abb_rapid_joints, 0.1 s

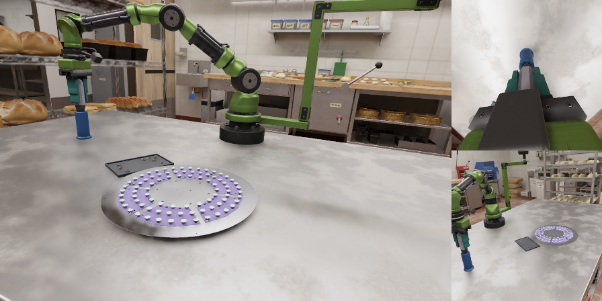R joints 50 50 -17 55 -14 92 -16, 298 -473 134, 0 0 -100, -97 -26 0, 30. Camera 933 319 263, -88 -36 -30, -39 92 5
MoveAbsJ [49.8,49.6,-16.9,55.2,-14.3,91.7,-16.5], vmax, fine, tool0;
g_MoveTo 30.3;

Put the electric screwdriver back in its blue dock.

MoveAbsJ [49.7,49.6,-16.8,56.2,-13.7,90.4,-16.0], vmax, fine, tool0;
g_MoveTo 0.2;
